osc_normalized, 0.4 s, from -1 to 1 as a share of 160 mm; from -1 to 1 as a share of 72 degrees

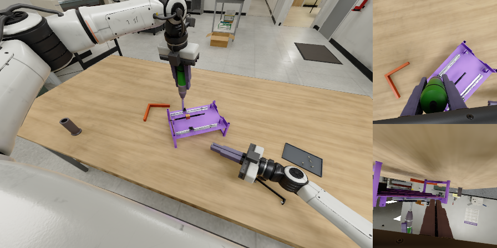R 434 1 79, 25 95 -18, -97 26 0, 2. L 598 190 231, 21 -2 -98, -8 -100 0, 37. Base. Head 18 50. Camera 143 24 541, 61 20 -76, 32 -95 0

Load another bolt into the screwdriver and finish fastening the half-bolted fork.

[0.000, 0.000, 0.000, 0.000, 0.000, 0.000, 0.99, 0.000, 0.007, -0.034, 0.000, 0.000, 0.000, 1.00, 0.000, 0.000, 0.000, 0.000, 0.000]
